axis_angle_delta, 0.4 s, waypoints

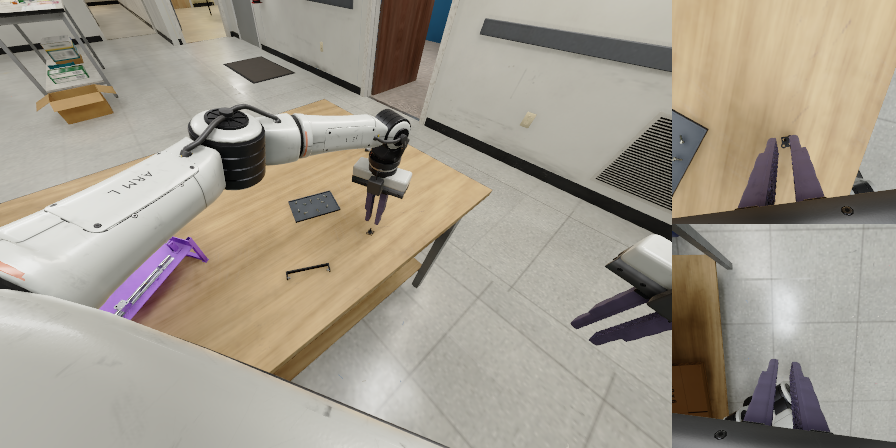R 380 -329 149, 0 0 -100, -67 -74 0, 17. L 592 63 55, 0 1 -100, -18 -98 0, 17. Base. Head 18 50. Camera 143 24 542, 61 20 -76, 32 -95 0

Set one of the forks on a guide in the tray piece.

left position: -0.1 0.0 -3.8; rotation: 0.34 0.42 -0.84 0.1
base: 0.0 0.0 0.0
